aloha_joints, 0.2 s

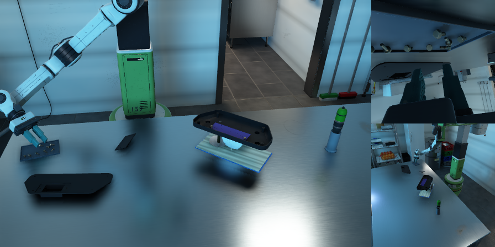R joints 106 50 -89 46 -68 85 -118, 599 -386 53, 54 63 -56, -76 65 -1, 27. Torso joints 491. Base. Camera 1738 37 844, -83 11 -55, 13 99 0
[1.856, 0.870, -1.551, 0.810, -1.180, 1.485, -2.065, 0.29, 0.491, 0.000, 0.000, 0.000]

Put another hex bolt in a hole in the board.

[1.829, 0.858, -1.539, 0.746, -1.153, 1.507, -2.108, 0.29, 0.491, 0.000, 0.000, 0.000]
